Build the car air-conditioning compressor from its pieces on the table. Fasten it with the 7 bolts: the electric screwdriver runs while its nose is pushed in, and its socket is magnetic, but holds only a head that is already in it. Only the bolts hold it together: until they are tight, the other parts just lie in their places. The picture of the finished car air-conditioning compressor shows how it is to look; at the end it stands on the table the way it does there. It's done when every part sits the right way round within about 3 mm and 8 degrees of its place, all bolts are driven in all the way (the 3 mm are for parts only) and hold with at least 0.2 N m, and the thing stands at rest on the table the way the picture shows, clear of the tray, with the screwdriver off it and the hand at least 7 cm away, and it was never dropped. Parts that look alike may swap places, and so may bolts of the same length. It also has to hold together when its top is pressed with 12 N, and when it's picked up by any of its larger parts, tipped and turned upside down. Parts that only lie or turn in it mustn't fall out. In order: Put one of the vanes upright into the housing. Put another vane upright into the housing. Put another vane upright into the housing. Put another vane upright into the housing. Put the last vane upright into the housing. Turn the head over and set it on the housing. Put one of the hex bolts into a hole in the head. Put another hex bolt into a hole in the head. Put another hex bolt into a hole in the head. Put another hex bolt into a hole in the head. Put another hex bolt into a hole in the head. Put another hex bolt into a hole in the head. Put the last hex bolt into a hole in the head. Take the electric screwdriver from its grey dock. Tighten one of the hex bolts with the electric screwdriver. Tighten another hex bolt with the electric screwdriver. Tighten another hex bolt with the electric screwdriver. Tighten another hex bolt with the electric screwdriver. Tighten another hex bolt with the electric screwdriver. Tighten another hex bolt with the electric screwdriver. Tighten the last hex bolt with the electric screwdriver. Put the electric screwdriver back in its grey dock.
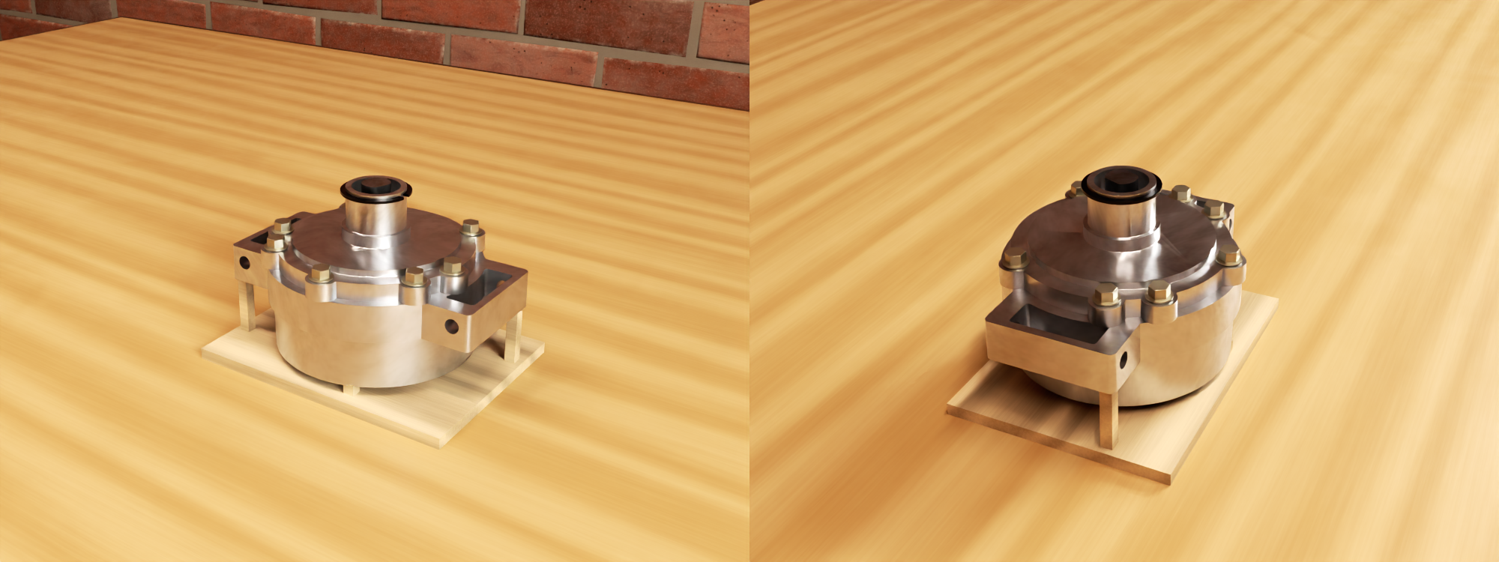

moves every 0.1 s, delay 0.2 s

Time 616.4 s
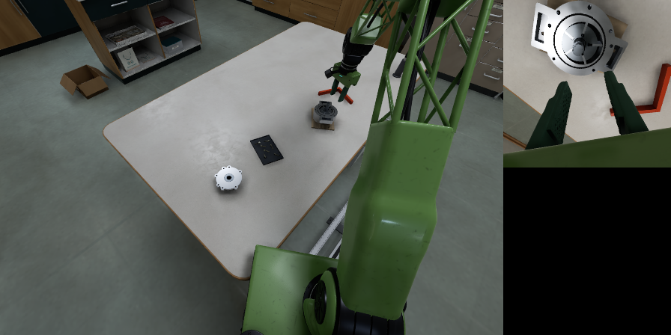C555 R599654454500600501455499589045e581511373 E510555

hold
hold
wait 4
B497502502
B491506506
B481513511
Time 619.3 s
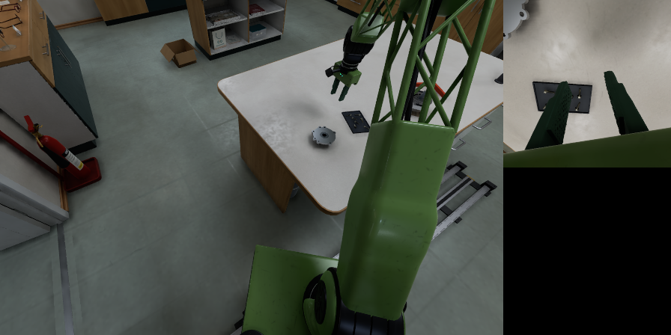C555 R599653454500600501455499589045e581511372 E510555

hold
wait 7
R501501497499503499500
R501502494497507499503
R502504490495511498503
R502505486493514497497
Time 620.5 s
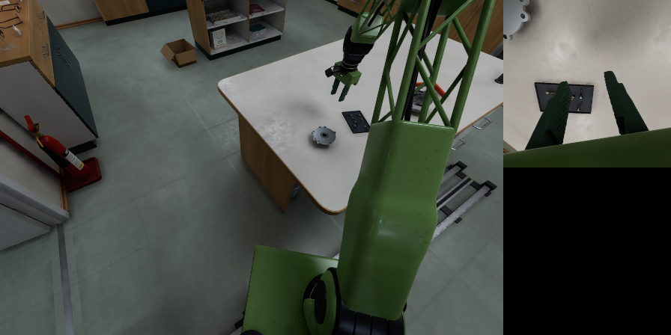C555 R599654454500600500458500591045e581511373 E510555

R502506484492516497500
R503506484491516498500
R503507484491517499500
R501507484491517499500
R500506484491517500500
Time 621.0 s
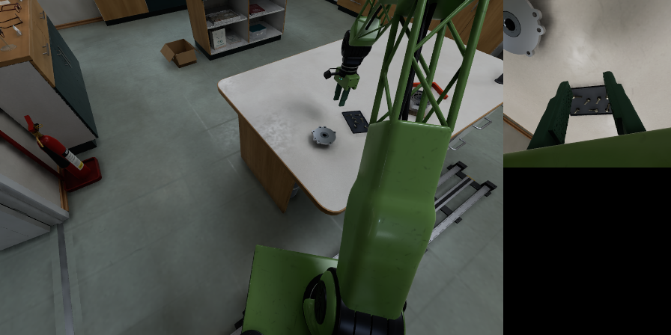C555 R600657446502599486484514598042e581513375 E510555

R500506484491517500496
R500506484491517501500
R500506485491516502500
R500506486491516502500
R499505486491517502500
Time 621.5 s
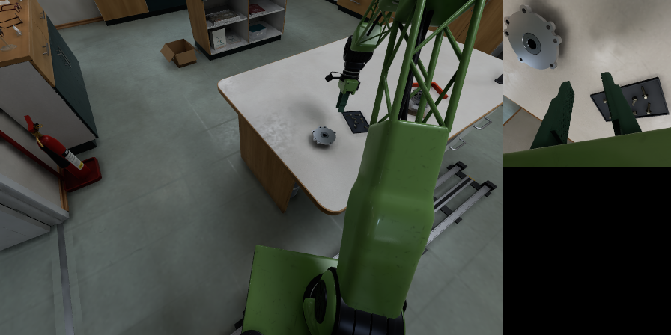C555 R600660438495595470515530594038e584517378 E510555

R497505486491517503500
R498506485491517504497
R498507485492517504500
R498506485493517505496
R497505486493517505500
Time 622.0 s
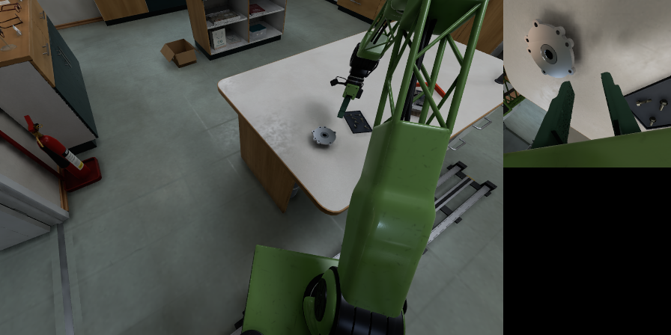C555 R599663430479589459541546579035e590522381 E510555

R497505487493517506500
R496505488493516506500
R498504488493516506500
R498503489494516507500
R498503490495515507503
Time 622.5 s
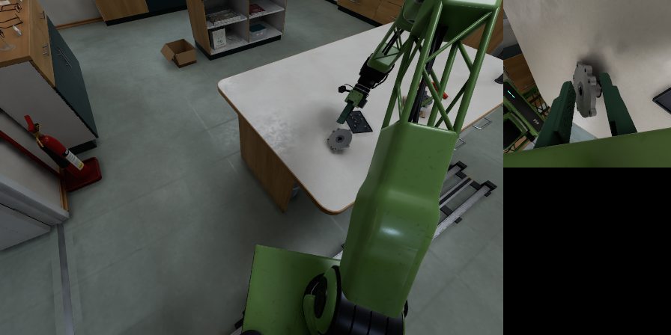C555 R598666423457580459557559557033e599525381 E510555

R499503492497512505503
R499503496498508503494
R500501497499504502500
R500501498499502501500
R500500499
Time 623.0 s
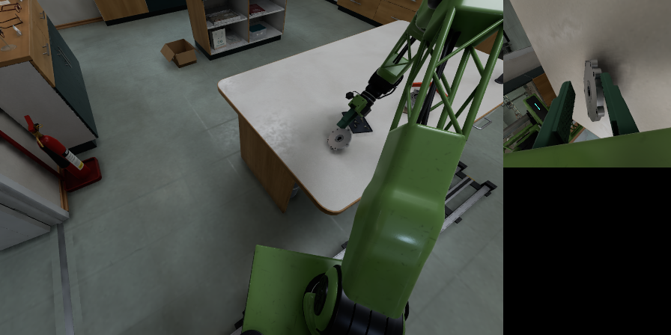C555 R597667419442573464562568539030e607528380 E510555

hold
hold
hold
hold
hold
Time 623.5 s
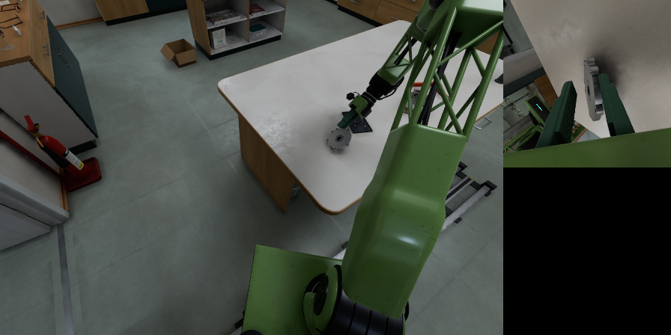C555 R597668419441573464562569538031e608528380 E510555

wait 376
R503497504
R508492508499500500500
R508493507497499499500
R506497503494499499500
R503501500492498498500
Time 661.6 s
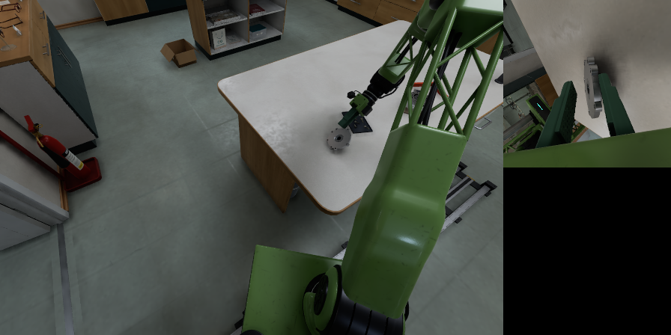C555 R599666420441573464562569538031e609528379 E510555

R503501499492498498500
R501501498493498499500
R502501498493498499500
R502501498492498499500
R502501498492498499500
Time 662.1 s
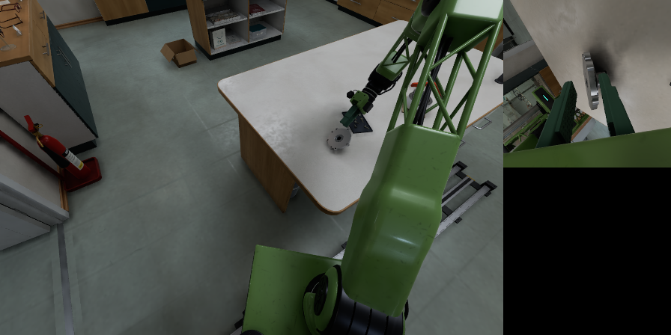C555 R601666421445569453563571531031e608532383 E510555

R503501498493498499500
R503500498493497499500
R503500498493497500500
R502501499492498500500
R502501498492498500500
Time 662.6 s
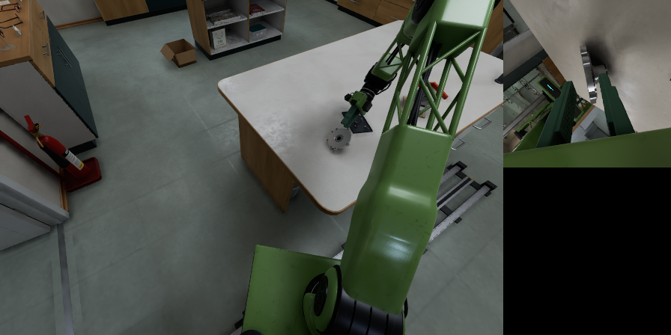C555 R602666419448563442563574524031e608538387 E510555

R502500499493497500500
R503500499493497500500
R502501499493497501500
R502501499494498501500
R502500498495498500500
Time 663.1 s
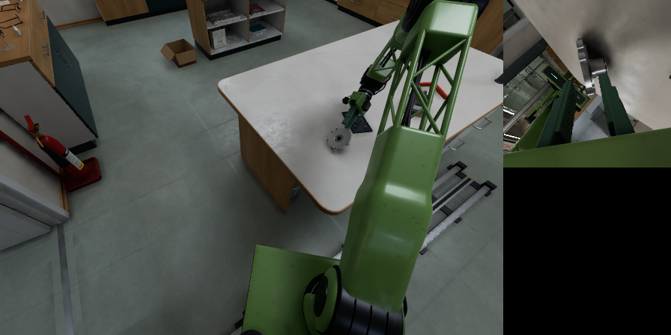C555 R603666419451554432562577516031e608544392 E510555

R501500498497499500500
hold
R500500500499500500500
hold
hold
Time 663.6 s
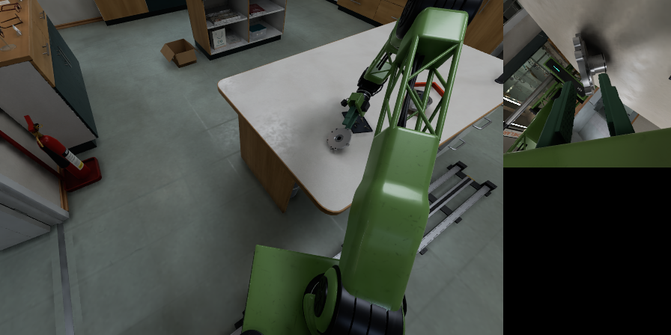C555 R604666418452549427561578512031e608548394 E510555

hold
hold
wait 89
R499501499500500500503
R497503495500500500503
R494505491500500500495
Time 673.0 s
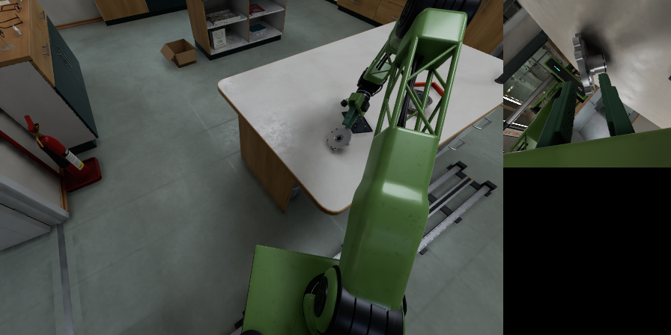C555 R604667418452548427561578512031e608549394 E510555

R493506490
R494506490500501500500
R494506491
R495504492
R497503495
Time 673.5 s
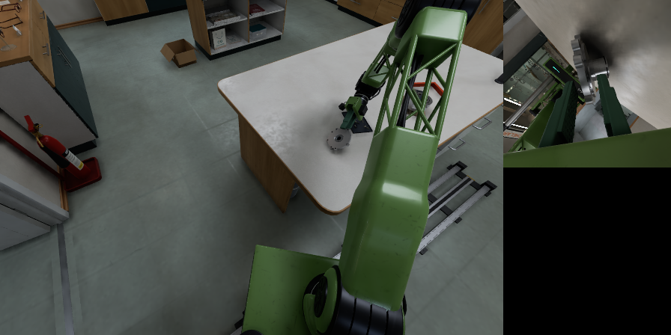C555 R601669414452548427561578511027e607548394 E510555

R499502497
R500501499500500500503
R500500500500500500503
R500499500500500500496
hold
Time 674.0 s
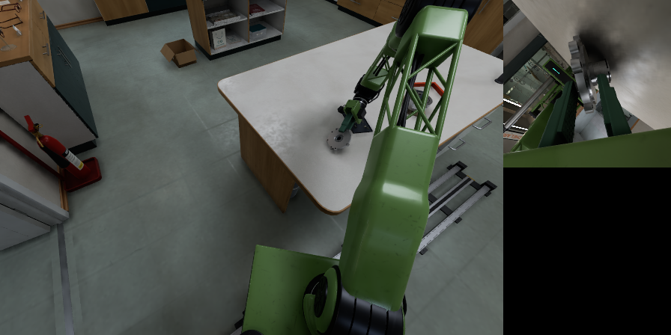C555 R600671411452548427561578511028e607547394 E510555

hold
hold
R500500500500500500476
hold
hold
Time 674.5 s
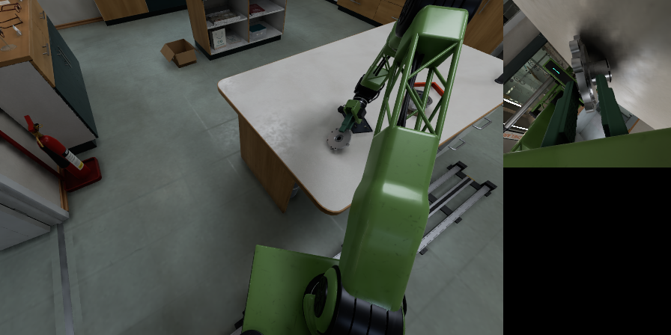C555 R600670411452548427561578511020e607547394 E510555

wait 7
R500500500
hold
hold
hold
hold
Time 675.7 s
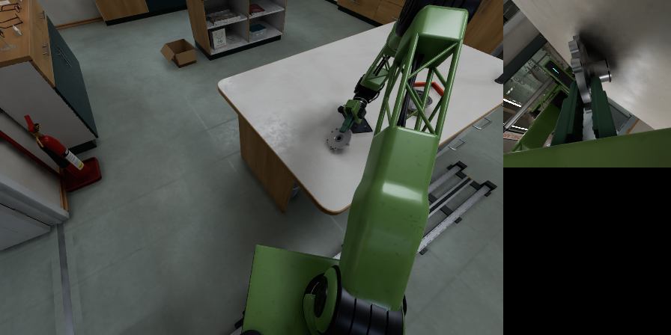C555 R600670412452548427561578511012e607547394 E510555

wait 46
R499496500501500499500
R498488500501501498500
R496484501502502495500
R495488504504502490500
R493492506506502486500
R493493506507503485500
R492492505508503484500
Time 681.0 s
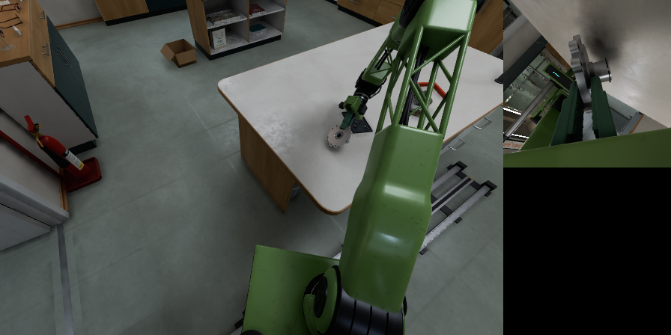C555 R598666412455555430568572513011e603540390 E510555

R492492505508503484500
R492492506508502485500
R495493506508502485500
R496493505509502485500
R495494505509501484500
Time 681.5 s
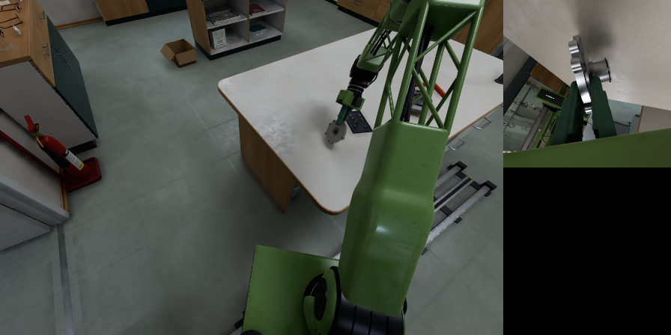C555 R594662415471576442586547518012e593525383 E510555

R495496505509501484500
R496496504509501485500
R498496502509501485500
R498497502509501484500
R498498501508501484500
